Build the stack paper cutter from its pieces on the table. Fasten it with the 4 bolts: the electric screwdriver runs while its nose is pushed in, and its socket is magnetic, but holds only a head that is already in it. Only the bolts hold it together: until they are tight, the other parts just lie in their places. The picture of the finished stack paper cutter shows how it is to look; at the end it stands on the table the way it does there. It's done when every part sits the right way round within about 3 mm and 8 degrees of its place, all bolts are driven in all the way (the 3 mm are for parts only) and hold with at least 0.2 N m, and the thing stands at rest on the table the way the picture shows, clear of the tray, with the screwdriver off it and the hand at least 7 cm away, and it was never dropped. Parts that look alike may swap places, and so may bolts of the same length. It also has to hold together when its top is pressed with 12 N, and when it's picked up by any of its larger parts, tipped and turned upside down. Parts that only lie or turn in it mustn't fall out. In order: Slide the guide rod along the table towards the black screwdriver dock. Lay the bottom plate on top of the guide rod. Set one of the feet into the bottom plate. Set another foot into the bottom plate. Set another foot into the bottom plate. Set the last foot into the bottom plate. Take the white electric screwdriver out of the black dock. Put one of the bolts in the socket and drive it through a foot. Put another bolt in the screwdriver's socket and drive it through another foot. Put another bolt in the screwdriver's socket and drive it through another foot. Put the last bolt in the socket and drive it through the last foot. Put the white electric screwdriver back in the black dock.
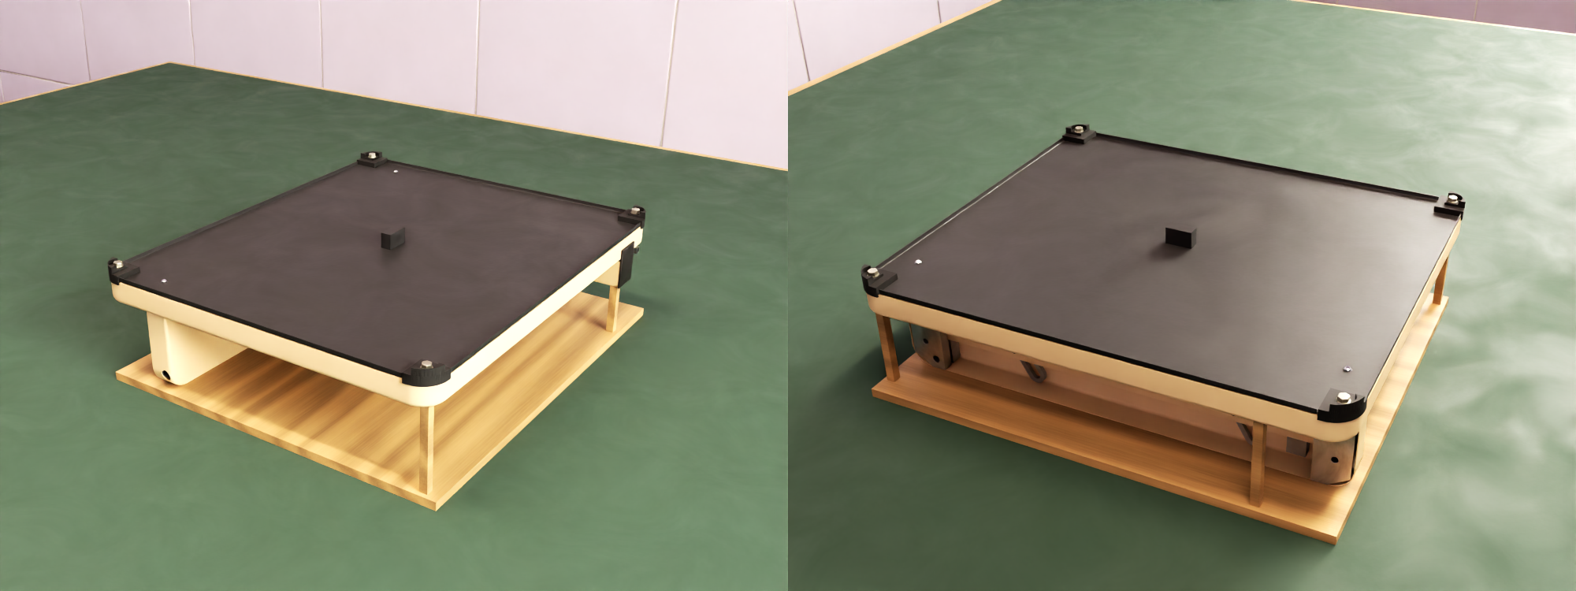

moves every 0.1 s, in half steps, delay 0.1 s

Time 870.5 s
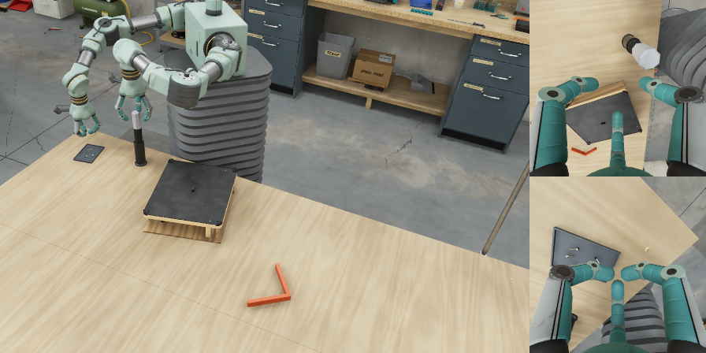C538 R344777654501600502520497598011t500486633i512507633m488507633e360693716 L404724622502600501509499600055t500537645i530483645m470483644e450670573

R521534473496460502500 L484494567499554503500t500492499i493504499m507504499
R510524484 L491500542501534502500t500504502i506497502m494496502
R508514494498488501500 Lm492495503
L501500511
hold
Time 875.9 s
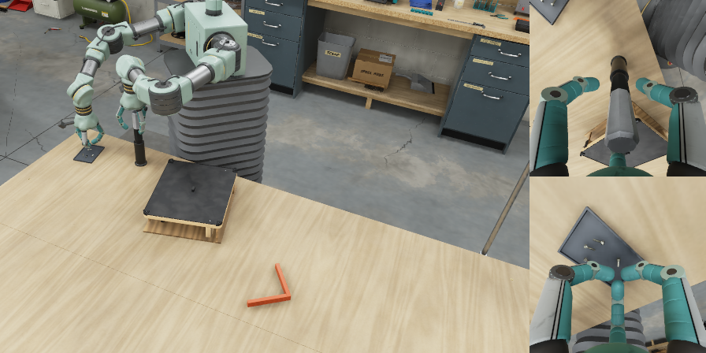C538 R347783649500600500497500600011t500486633i512507633m488507633e363697713 L400749633500600500538500593057t500537647i532482646m468482647e440684576

L502522504
hold
hold
hold
L502498504
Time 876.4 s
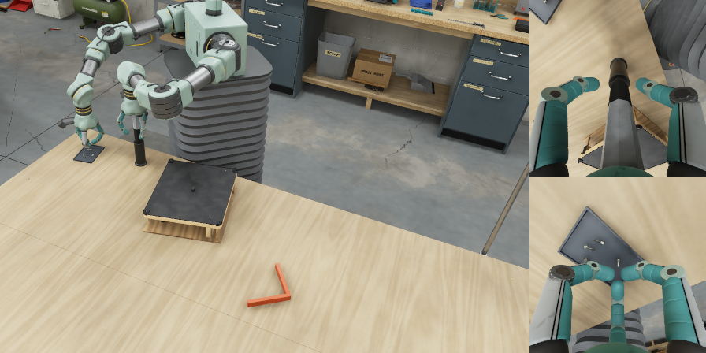C538 R347783649500600500497500600011t500486633i512507633m488507633e363697713 L400753633500600500538500593057t500537647i532482646m468482647e440686576

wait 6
L502500504
hold
L501502502t500497500i498501500m503501500
L501502502t500495500i496502500m505503500
Lt500495500
Lt500495500i496502500m505503500
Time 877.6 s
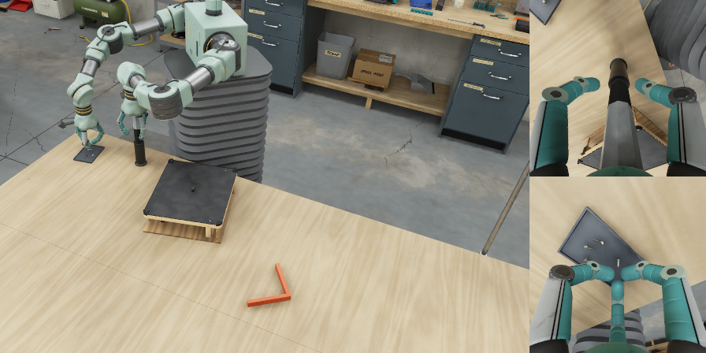C538 R347783649500600500497500600011t500486633i512507633m488507633e363697713 L400754633500600500538500593051t500533647i530483646m471483647e440687577

Lt500495500i496502500m505503500
Lt500495500i496502500m505503500
Lt500495500i496502500m505503500
Lt500495500i496502500m505503500
Lt500495500i496502500m505503500
